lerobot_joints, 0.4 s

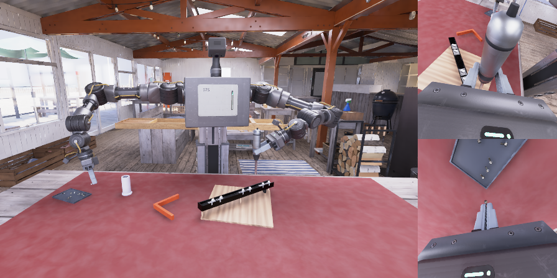R joints 68 96 -100 97 -53 11 -20, 279 -624 65, 8 21 -97, -93 -33 -15, 2. L joints 50 62 -61 130 -44 16 -122, 364 147 219, -8 -87 -48, -100 9 0, 35. Torso joints 745. Base. Camera 1359 -188 527, -96 11 -24, 11 99 0
{"right_j1.pos": 68.1, "right_j2.pos": 96.3, "right_j3.pos": -100.3, "right_j4.pos": 96.6, "right_j5.pos": -52.9, "right_j6.pos": 11.2, "right_j7.pos": -20.4, "right_grip.pos": 1, "left_j1.pos": 49.9, "left_j2.pos": 62.1, "left_j3.pos": -61.1, "left_j4.pos": 130.0, "left_j5.pos": -44.3, "left_j6.pos": 16.2, "left_j7.pos": -121.9, "left_grip.pos": 32, "t1.pos": 745.1, "forward.pos": 0.0, "left.pos": 0.0, "turn_left.pos": 0.0}

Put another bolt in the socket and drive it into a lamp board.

{"right_j1.pos": 70.5, "right_j2.pos": 105.4, "right_j3.pos": -100.1, "right_j4.pos": 109.7, "right_j5.pos": -50.4, "right_j6.pos": 19.6, "right_j7.pos": -44.1, "right_grip.pos": 0, "left_j1.pos": 51.2, "left_j2.pos": 52.3, "left_j3.pos": -62.2, "left_j4.pos": 134.8, "left_j5.pos": -45.4, "left_j6.pos": 4.3, "left_j7.pos": -114.3, "left_grip.pos": 0, "t1.pos": 745.5, "forward.pos": 0.1, "left.pos": 0.1, "turn_left.pos": 0.0}
